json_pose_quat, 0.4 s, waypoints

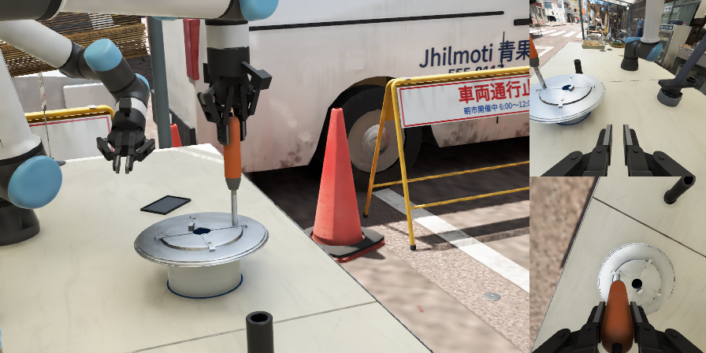R 508 -5 294, -1 1 -100, -90 -44 0, 32. L 330 242 188, -24 -87 -42, -97 22 9, 14. Camera 213 -1107 557, 29 91 -30, 95 -32 -4
{"right": {"position": [0.508, -0.005, 0.294], "rotation": [0.002, -0.848, 0.530, 0.005], "gripper": 0.032}, "left": {"position": [0.330, 0.242, 0.188], "rotation": [0.443, 0.543, -0.645, 0.305], "gripper": 0.014}}

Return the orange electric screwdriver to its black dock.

{"right": {"position": [0.508, -0.005, 0.291], "rotation": [0.005, -0.850, 0.526, 0.004], "gripper": 0.022}, "left": {"rotation": [0.443, 0.545, -0.644, 0.304]}}
